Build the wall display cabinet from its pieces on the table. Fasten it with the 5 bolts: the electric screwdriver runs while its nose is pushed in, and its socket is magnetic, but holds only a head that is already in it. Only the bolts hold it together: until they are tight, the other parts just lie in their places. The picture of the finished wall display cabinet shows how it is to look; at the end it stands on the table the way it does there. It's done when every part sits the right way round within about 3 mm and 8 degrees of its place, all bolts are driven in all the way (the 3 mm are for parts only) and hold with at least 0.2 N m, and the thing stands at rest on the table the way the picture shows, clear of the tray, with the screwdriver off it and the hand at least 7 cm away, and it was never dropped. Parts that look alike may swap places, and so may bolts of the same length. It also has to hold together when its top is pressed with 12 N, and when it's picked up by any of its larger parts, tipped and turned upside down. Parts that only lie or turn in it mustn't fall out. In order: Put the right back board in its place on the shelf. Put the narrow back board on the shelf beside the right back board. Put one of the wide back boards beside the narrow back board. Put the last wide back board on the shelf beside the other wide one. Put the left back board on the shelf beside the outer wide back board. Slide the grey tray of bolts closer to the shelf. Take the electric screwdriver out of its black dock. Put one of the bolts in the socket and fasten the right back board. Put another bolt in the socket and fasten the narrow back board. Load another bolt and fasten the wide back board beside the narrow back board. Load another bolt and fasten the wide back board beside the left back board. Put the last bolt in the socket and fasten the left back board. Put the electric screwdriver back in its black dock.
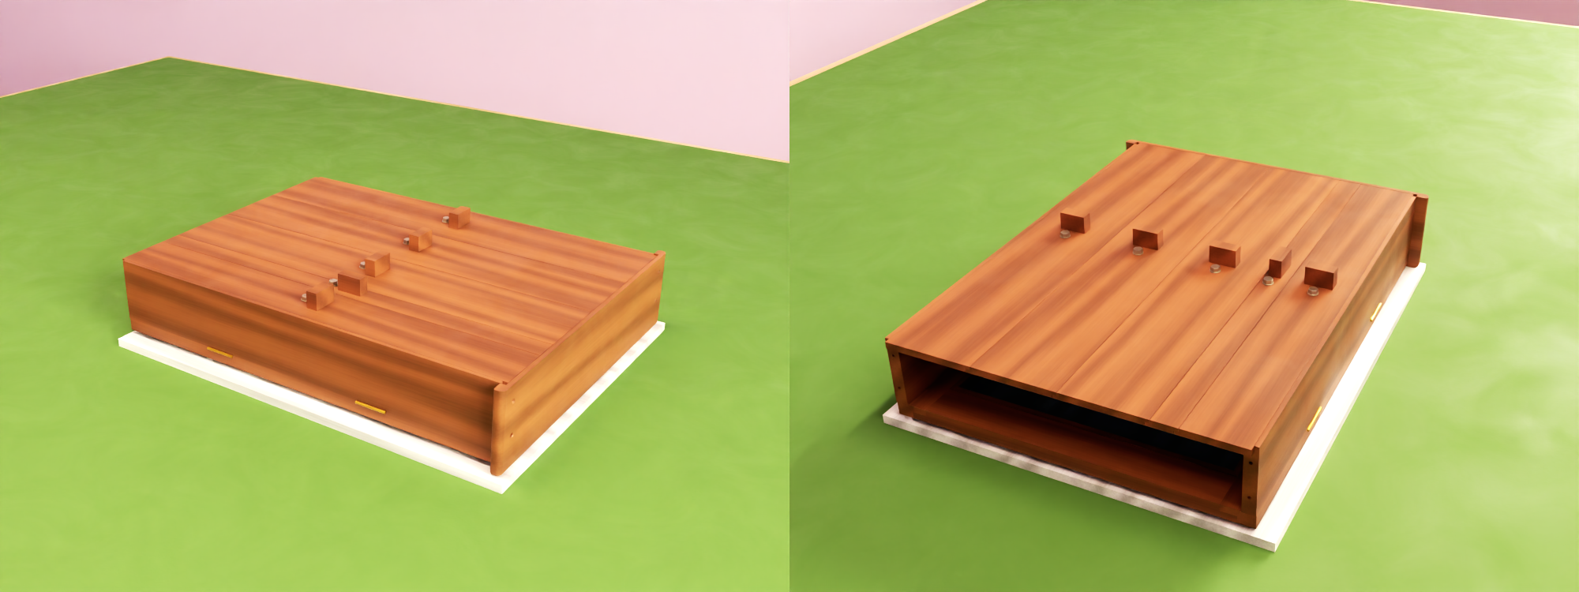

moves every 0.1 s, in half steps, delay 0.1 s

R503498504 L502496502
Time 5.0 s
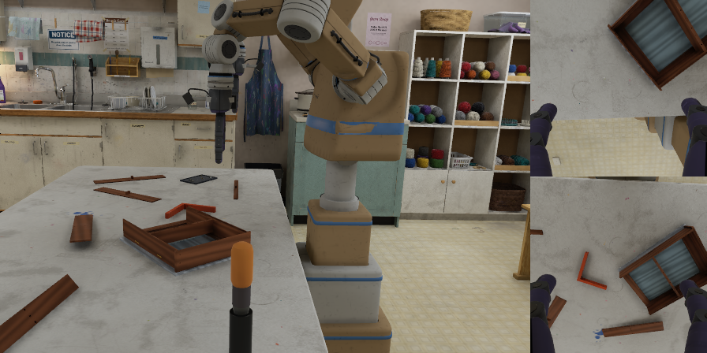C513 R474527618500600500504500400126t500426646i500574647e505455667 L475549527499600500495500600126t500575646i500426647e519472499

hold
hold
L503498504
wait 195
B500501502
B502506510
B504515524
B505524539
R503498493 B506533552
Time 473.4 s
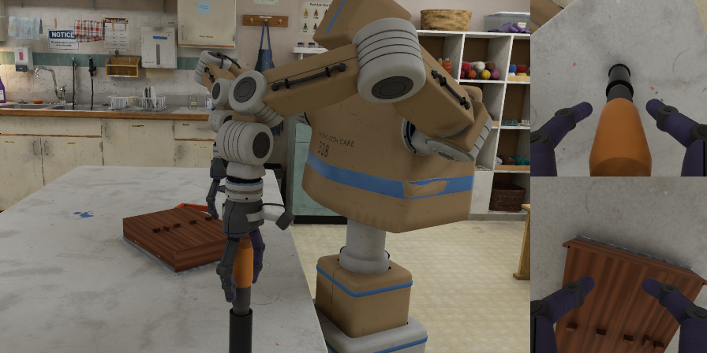C513 R473590547500600500442500419049t500467646i500533647e463502593 L492587429501600500456501410056t500537646i500464646e544496420

L502506502
L502502502
hold
hold
hold
L502496502
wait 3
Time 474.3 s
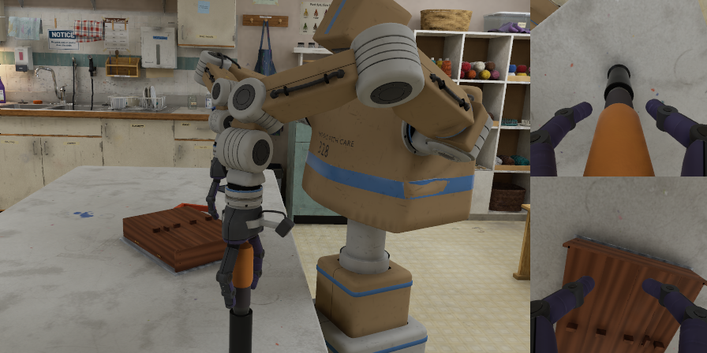C513 R473590547500600500442500419049t500467646i500533647e463502593 L492589429501600500456500410056t500537646i500464646e543498419

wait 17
L502500502
L500504502
L500504502
L502504500
L502504500
L502504502
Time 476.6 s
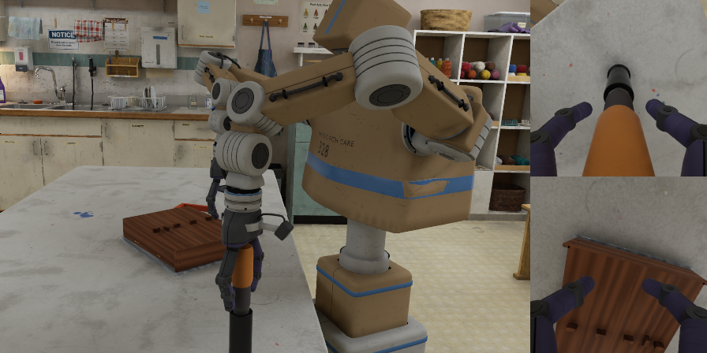C513 R473590547500600500442500419049t500467646i500533647e463502593 L492591429501600500456500410056t500537646i500464646e543498419

L502504502e495516495
L502504500
L502496500e497496507
hold
hold
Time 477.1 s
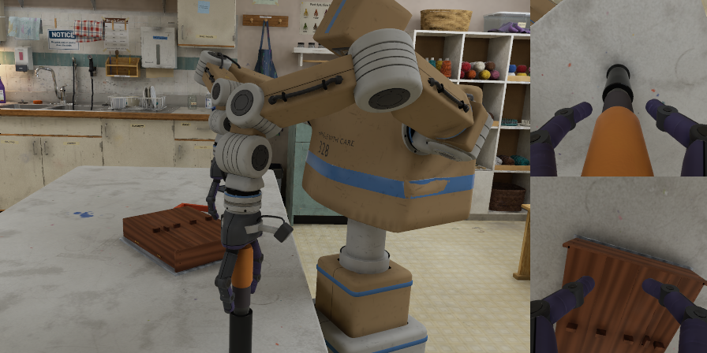C513 R473590547500600500442500419049t500467646i500533647e463502593 L492591429501600500456500410056t500537646i500464646e543499419

L502498502
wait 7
Lt500495500i500505500
L504498501
Lt500495500
Lt500495500i500505500
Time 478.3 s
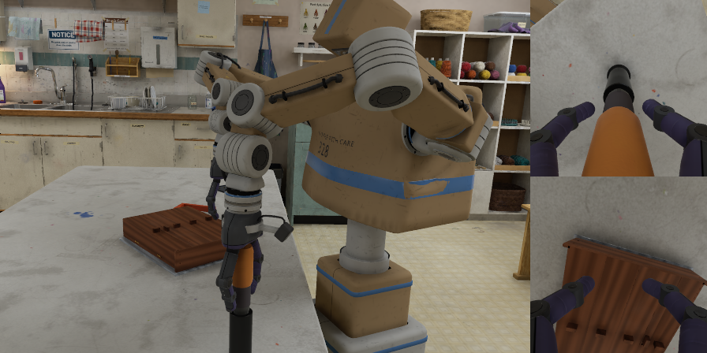C513 R473590547500600500442500419049t500467646i500533647e463502593 L492591429501600500456500410048t500533646i500468646e543499419

Lt500495500i500505500
Lt500495500
Lt500495500i500505500
Lt500495500i500504500
Lt500495500i500504500
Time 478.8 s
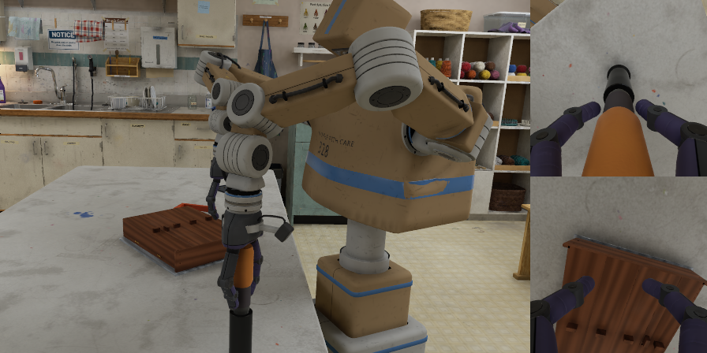C513 R473590547500600500442500419049t500467646i500533647e463502593 L492591429501600500456500410035t500525646i500474646e543499419

Lt500495500i500504500
Lt500499500i500504500
Li500504500
Lt500494498i500506498
Lt500482493i500522491
L502498500t500472487i500535482
Lt500469485i500540478
Li500540478
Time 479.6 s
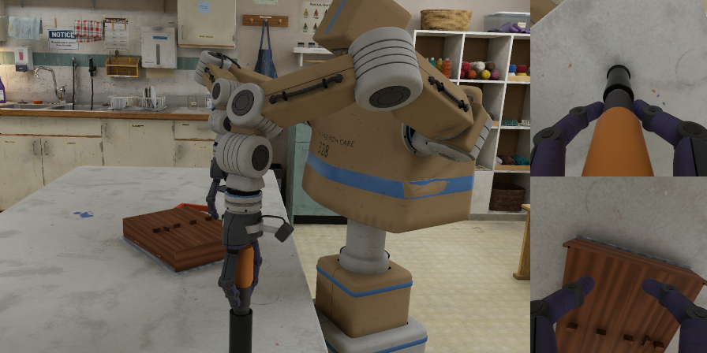C513 R473590547500600500442500419049t500467646i500533647e463502593 L492591429501600500456500410025t500520646i500479646e543499419

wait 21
Li500540477
hold
hold
hold
hold
hold
L502494502
L502484502
L500470502
L500454502502500502500
L502446502
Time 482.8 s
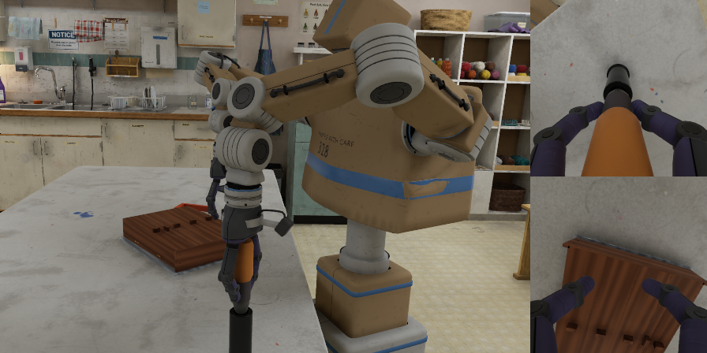C513 R473590547500600500442500419049t500467646i500533647e463502593 L492589429501600500456500410024t500520646i500479646e543497420

L504444499500500500500
L502446500
L502446502
L503446506
L505446505
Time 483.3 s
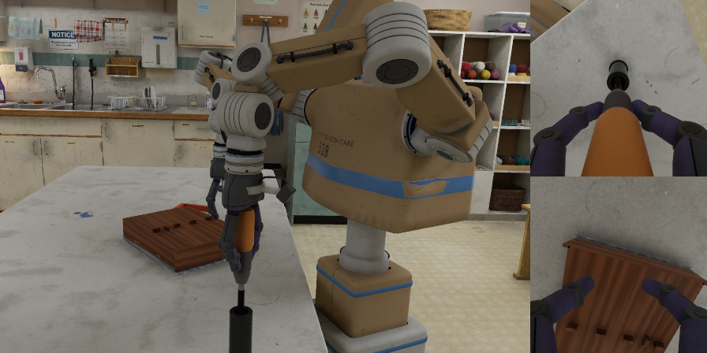C513 R473590547500600500442500419049t500467646i500533647e463502593 L492574429500600501456501410024t500520646i500479646e546491421

L505444503
L504438501t500471486
L502436502e503466530
L503444504
L500456502e501472530
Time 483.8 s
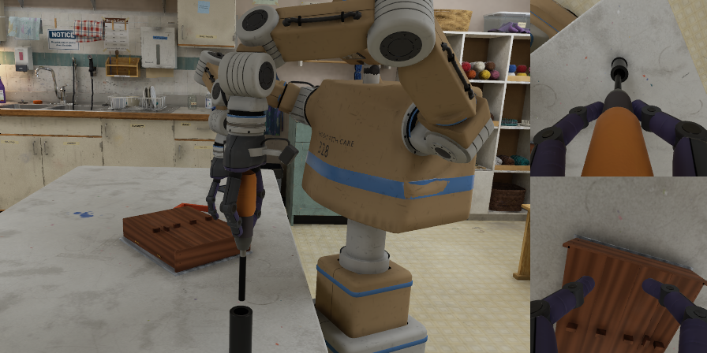C513 R473590547500600500442500419049t500467646i500533647e463502593 L492559429500600501455501410024t500520646i500479646e549483426

L502478502
L502490502
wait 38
Lt500472486
hold
hold
hold
Rt500499500i500501500
Rt500493502i500507502
Rt500482503i500521503
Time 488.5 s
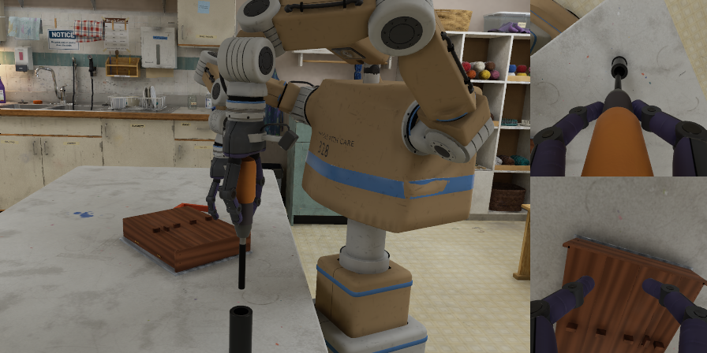C513 R473590547500600500442500419050t500466646i500533647e463502593 L492556429501600501455501410024t500520646i500479646e549479429

Rt500470502i500532501
Rt500468499i500533498
Rt500479498i500523497
Rt500488497
Rt500495498i500504499
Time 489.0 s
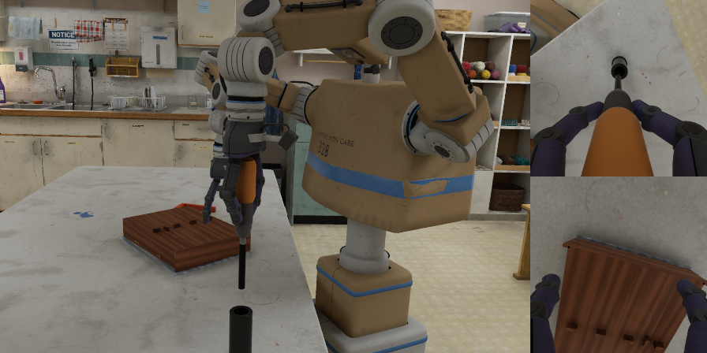C513 R473590547500600500442500419126t500428647i500572647e463502593 L492556429501600501455501410024t500520646i500479646e549479429

hold
Rt500499500
hold
Rt500501500
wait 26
Li500541476
R502496502 L504496499
R502486502e494512503 L504488499e493502497
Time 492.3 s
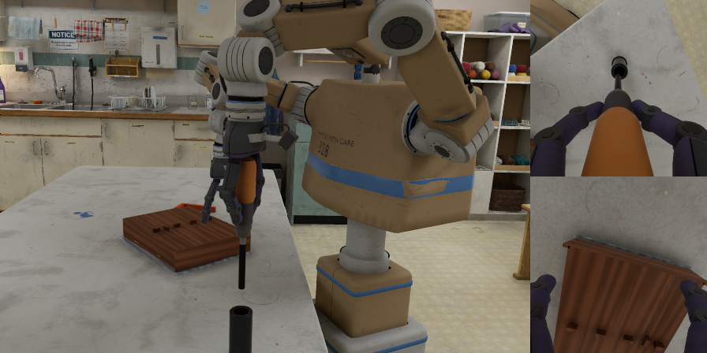C513 R473590547500600500442500419126t500426646i500574647e463502593 L492556429501600501456501410024t500520646i500479646e549479429

R502472502e490512504 L504472499e489494494
R502458502e490502502 L502454502e487478492
R502446502e492488499 L502444502e487468494
R502438502 L502438502e487456496
R502438502e497456496 L504436501e490446500
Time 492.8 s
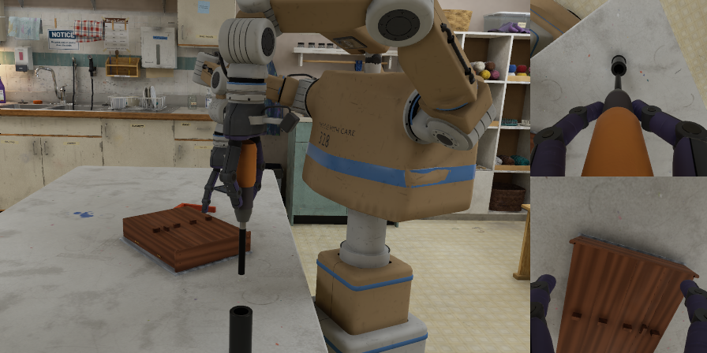C513 R473581547500600500442500419126t500426646i500574647e461501595 L492547429500600501455501410024t500520646i500479646e548475427

R502440500e497452496 L504440501e490442502
R504448499e497454496 L502448502e490446498
R502464502e497464496 L500460502e489458496
R502478502 L502474502e489472496
hold
